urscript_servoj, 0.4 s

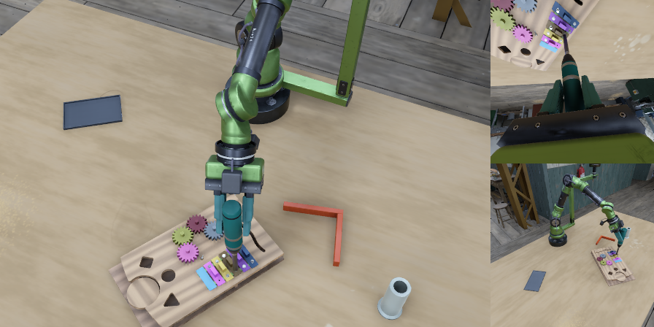R joints -55 22 -46 103 -136 -38 165, 487 167 195, 50 20 -84, -30 95 4, 36. Camera 936 397 993, -57 -26 -78, -42 91 0
servoj([-0.9640, 0.3785, -0.7945, 1.7898, -2.3746, -0.6685, 2.8848])
rq_move(157)

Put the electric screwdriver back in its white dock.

servoj([-0.9625, 0.3778, -0.7908, 1.7956, -2.3716, -0.6552, 2.8743])
rq_move(255)
